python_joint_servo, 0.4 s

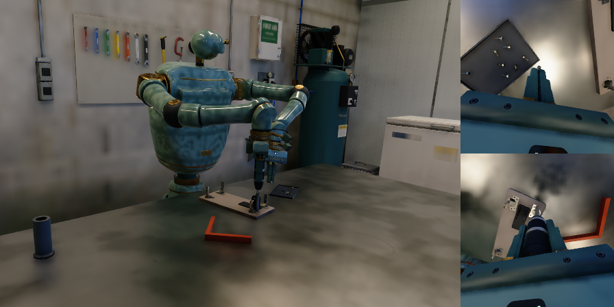R joints 83 17 -68 60 108 -119 34, 619 -148 143, 0 0 -100, 71 -70 0, 33. L joints 100 30 -118 107 85 -55 -103, 477 77 58, 19 -25 -95, -41 -90 16, 2. Torso joints 284. Base. Camera 1353 -945 447, -72 66 -21, 67 75 4
right.servo_j([1.456, 0.294, -1.178, 1.043, 1.885, -2.081, 0.590])
right.gripper.move(0.033)
left.servo_j([1.743, 0.515, -2.065, 1.867, 1.486, -0.963, -1.792])
left.gripper.move(0.002)
torso.move(0.284)
base.move(0.000, 0.000, 0.000)

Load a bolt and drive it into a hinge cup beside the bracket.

right.servo_j([1.447, 0.299, -1.178, 1.049, 1.873, -2.069, 0.583])
right.gripper.move(0.000)
left.servo_j([1.564, 0.465, -1.956, 1.997, 0.863, -0.901, -1.639])
left.gripper.move(0.000)
